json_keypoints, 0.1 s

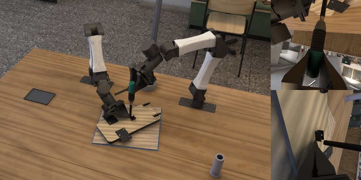R 303 -15 40, 39 73 -57, 27 50 82, 0. L 311 10 226, 71 -50 -50, 56 83 -4, 30. Camera 1355 363 1150, -73 -24 -64, -32 95 1
{"right": {"points": [256.2, -102.3, 108.4, 300.1, -20.2, 32.1, 305.5, -10.2, 48.5]}, "left": {"points": [225.9, 69.5, 285.8, 324.9, 30.2, 225.2, 297.3, -11.0, 227.1]}}

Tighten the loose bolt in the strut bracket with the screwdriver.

{"right": {"points": [256.0, -102.1, 108.4, 300.0, -20.2, 32.0, 305.4, -10.2, 48.5]}, "left": {"points": [225.1, 75.0, 288.3, 319.6, 30.4, 226.2, 297.3, -2.2, 228.2]}}
